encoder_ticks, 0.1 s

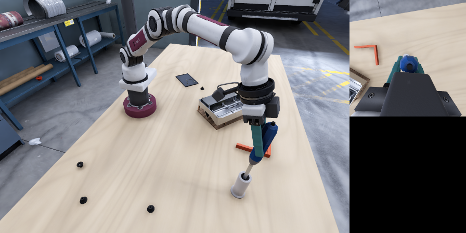R joints 34 49 46 -15 77 -42, 522 -319 245, 35 -10 -93, -27 -96 0, 29. Camera 400 -648 591, -23 71 -66, 95 30 0
2434,2606,2566,1881,2929,1571,29

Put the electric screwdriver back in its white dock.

2433,2603,2578,1886,2918,1574,0
